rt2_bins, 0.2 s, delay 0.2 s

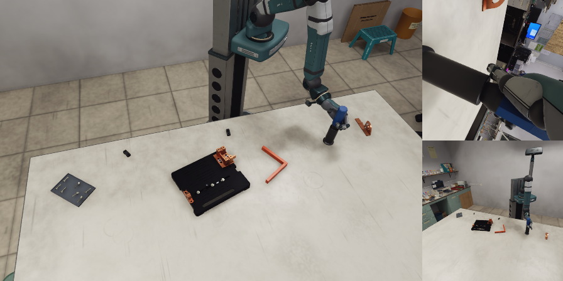R 581 -272 116, 39 -82 -43, 91 43 0, 0, tips 64 96 79, 22 54 92, 5 47 85. Base. Camera 612 -1255 1047, -36 54 -76, 83 56 0

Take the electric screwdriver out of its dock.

0 129 128 128 128 128 128 255 128 128 128 128 127 128 128 127 127 128 128 128
